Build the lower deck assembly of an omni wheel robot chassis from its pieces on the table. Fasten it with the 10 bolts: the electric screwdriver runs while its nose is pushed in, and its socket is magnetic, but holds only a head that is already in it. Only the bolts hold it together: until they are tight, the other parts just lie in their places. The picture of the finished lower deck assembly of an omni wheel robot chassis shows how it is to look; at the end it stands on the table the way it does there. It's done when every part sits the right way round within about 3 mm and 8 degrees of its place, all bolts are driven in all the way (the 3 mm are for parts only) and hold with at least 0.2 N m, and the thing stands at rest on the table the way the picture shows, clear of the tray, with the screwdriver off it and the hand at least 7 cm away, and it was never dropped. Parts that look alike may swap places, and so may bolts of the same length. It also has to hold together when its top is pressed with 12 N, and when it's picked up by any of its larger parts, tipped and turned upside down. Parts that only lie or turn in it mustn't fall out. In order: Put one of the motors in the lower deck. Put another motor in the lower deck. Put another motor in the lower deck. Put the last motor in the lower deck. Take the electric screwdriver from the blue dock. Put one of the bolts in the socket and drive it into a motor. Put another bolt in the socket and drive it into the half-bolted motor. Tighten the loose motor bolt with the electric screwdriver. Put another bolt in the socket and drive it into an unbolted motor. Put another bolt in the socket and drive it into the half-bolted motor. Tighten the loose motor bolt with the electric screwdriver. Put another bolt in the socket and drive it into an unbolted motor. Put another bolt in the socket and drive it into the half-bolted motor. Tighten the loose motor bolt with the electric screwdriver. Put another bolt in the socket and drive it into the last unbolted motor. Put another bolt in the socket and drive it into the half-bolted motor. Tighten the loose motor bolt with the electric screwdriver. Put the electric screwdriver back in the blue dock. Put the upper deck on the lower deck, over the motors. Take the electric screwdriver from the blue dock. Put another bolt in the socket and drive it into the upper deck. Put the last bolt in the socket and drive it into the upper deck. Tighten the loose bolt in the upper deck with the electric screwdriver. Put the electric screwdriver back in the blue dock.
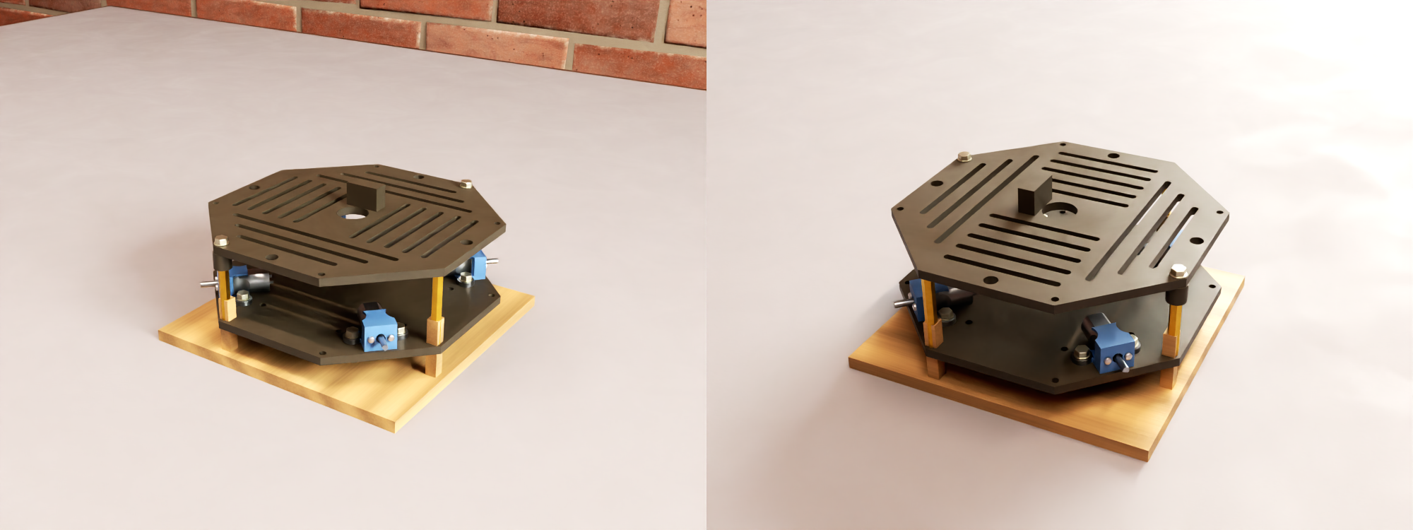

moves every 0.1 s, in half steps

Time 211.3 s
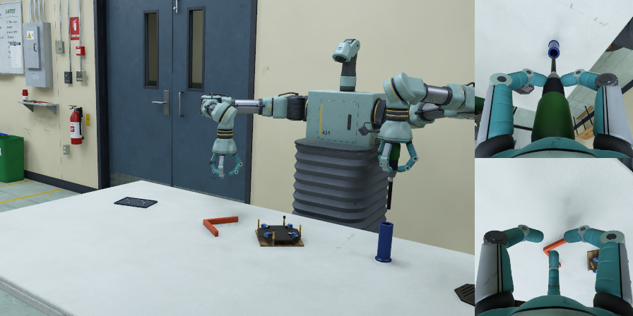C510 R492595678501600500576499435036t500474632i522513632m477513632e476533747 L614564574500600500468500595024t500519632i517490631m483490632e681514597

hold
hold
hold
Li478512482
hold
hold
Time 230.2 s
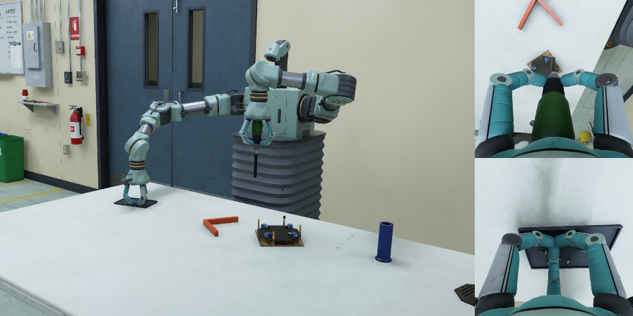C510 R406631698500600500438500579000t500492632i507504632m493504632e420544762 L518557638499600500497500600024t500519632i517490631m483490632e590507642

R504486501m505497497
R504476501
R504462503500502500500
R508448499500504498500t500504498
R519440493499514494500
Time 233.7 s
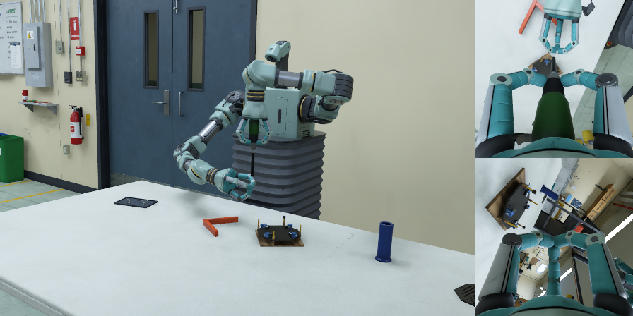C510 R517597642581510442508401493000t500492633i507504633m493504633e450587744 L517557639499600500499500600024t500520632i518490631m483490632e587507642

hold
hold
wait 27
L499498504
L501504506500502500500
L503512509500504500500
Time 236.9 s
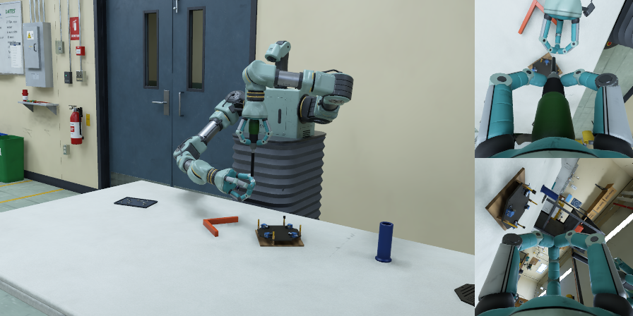C510 R517597642581510442508401493000t500492633i507504633m493504633e450587744 L516557639499600501500499600024t500520632i517490631m483490632e587507642

L504522513500506500500
L503530517500508500500
L501532516500508500500
L501528516500508500500
L500518510
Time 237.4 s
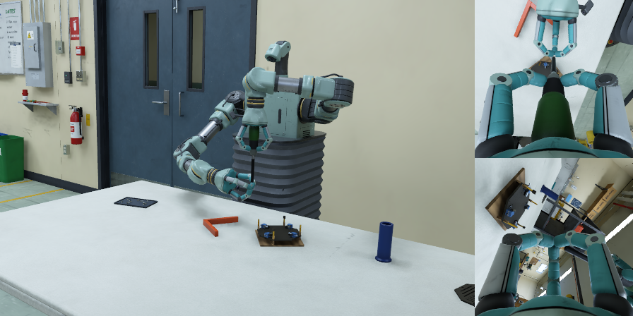C510 R517597642581510442508401493000t500492633i507504633m493504633e450587744 L517563641499600501504499600024t500520632i517490631m483490632e588510641

L501510508
L501506504
L499504504
hold
hold
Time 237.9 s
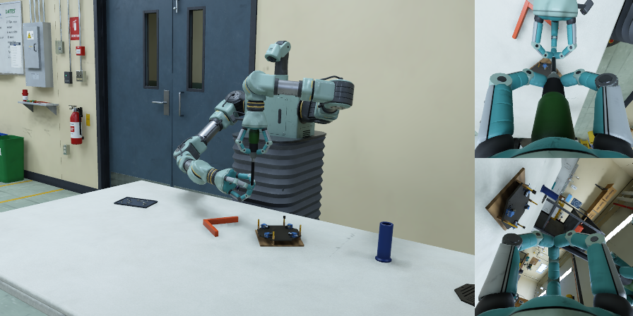C510 R517597642581510442508401493000t500492633i507504633m493504633e450587744 L517565642499600501506499600024t500520632i517490631m483490632e588512641

L499498504500492500500
L501498506500486500500
L501498506500484500500m522512483
L499498506500490500500
L497498504500508500500
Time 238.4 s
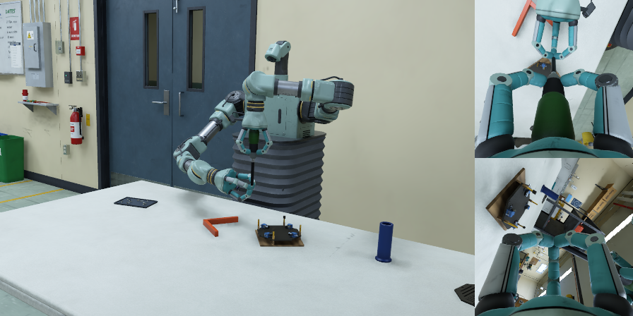C510 R517597642581510442508401493000t500492633i507504633m493504633e450587744 L517566642499600501499499600024t500519632i517490631m483490632e588512641

L497498504500524500500
L498498502500528502500
L500498502500522502500
L502498502500506500500
L503498505500492500500
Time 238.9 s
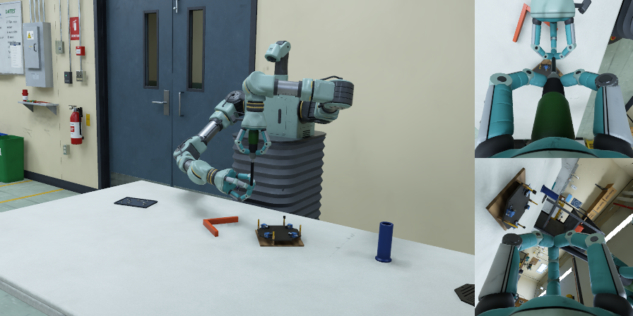C510 R517597642581510442508401493000t500492633i507504633m493503633e450587744 L517566642499600501512499599024t500519632i517490631m483490632e588512641

L501496504500488500500
L501490504500490500500
L499478504m521513483
L500464502i478512481
L500454502
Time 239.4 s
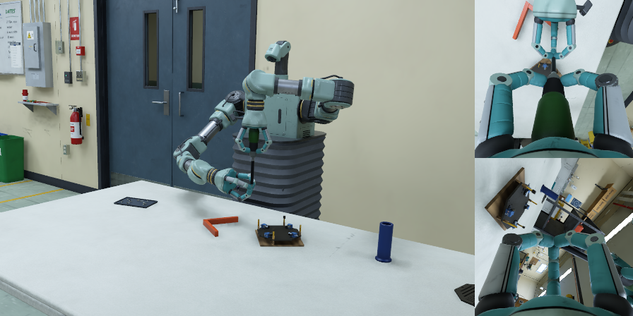C510 R517597642581510442508401493000t500492633i507504633m493503633e450587744 L517564642499600501506499600024t500520632i517490631m483490632e588511641

L499452504
L499464504
hold
hold
Lm522512483
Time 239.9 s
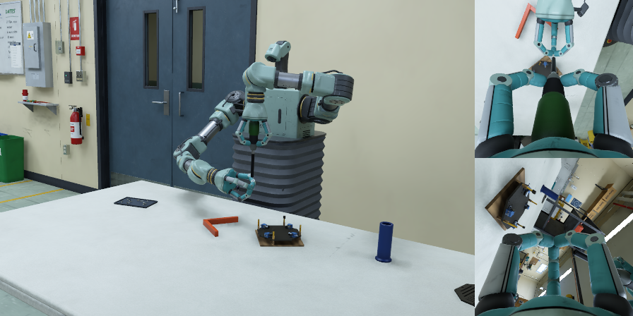C510 R517597642581510442508401493000t500492633i507504633m493503633e450587744 L517558642499600501506499600024t500520632i517490631m483490632e588507642

hold
hold
hold
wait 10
Li479513482
hold
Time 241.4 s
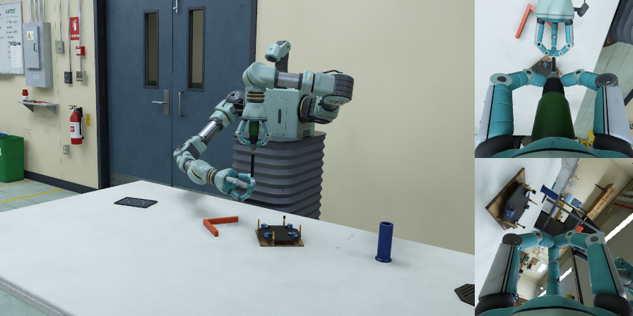C510 R517597642581510442508401493000t500492633i507504633m493503633e450587744 L517558642499600501506499600024t500519632i517490631m483490632e588507642

hold
Li479513481
hold
hold
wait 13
L499498504498502500500
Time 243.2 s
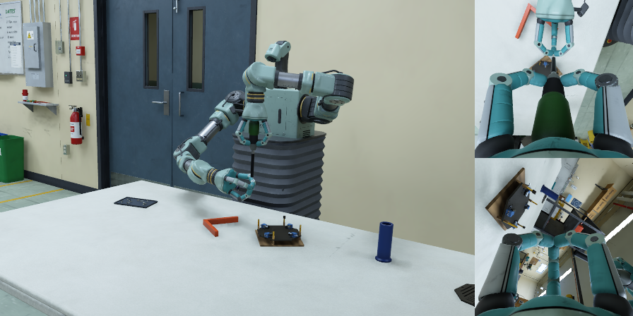C510 R517597642581510442508401493000t500492633i507504633m493503633e450587744 L517558642499600501506499600024t500520632i518490631m483490632e588507642

L501506504498506500500
L502516502500510500500
L502530502500516500500
L502534502500518500500
L501530504500514500500
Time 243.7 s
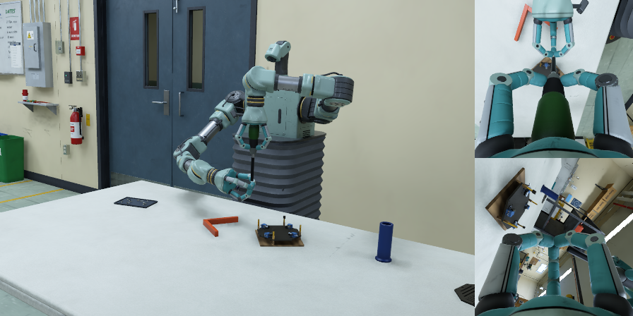C510 R517597642581510442508401493000t500492633i507504633m493503633e450587744 L517562642499600501513499599024t500520632i518490631m483490632e588509641

L502520502
L502510502
L500504502
Le494514497
L499500504500498500500i478512482
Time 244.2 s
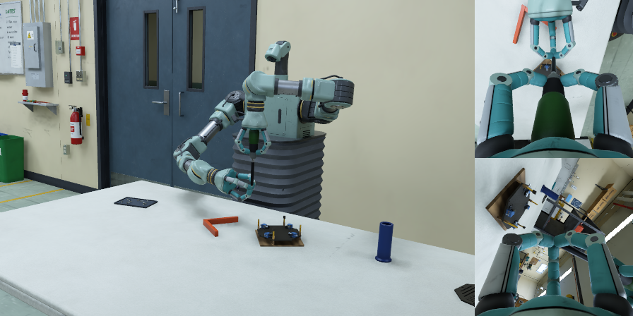C510 R517597642581510442508401493000t500492633i507504633m493503633e450587744 L517566642499600501516499599024t500520632i518490631m483490632e588511641

L501500504500492500500
L503498505500486500500
L503498505500486500500i478512481
L501498506500492500500m521513483
L499498504500510500500
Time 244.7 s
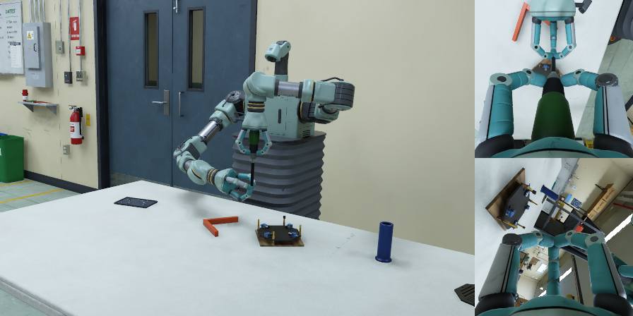C510 R517597642581510442508401493000t500492633i507504633m493503633e450587744 L517566642499600501510499600024t500519632i517490631m483490632e588513640

L497498504500524500500
L498498502500528500500
L500498502498520500500
L500498502498504500500
L501498504500490500500
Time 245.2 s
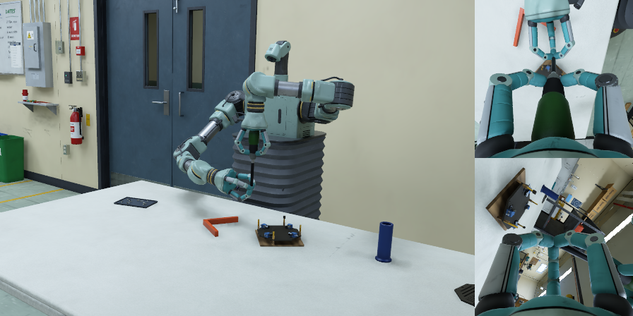C510 R517597642581510442508401493000t500492633i507503633m493503633e450587744 L517566642499600501522500597024t500520632i517490631m483490632e588512641

L501496504500488500500
L501488504m522512483
L501474504
L501460504
L499452504
